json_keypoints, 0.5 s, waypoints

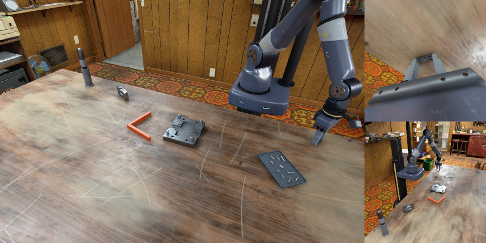R 323 299 774, -1 0 -100, 87 -49 0, 38. Base. Camera 1113 52 1318, -74 -32 -60, -41 91 2
{"arm": {"points": [323.9, 299.2, 893.8, 298.2, 313.1, 773.9, 348.4, 284.9, 773.7]}, "base": [0.0, 0.0, 0.000]}

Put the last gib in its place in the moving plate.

{"arm": {"points": [325.0, 293.1, 906.9, 316.3, 298.3, 786.8, 334.2, 288.0, 786.9]}}
